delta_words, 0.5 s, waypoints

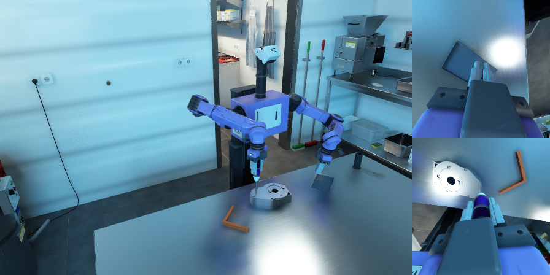R 207 735 1153, 1 100 0, -72 1 -69, 35. L 598 895 1371, -22 97 4, 9 -2 100, 9. Base. Camera 964, -2 43 90, 100 5 0

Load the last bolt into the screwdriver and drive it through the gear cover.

R up 2 tipaway 0 close 10 L right 1 down 20 away 7 tipaway 5 cw 37 tipleft 14 open 1 B500500500
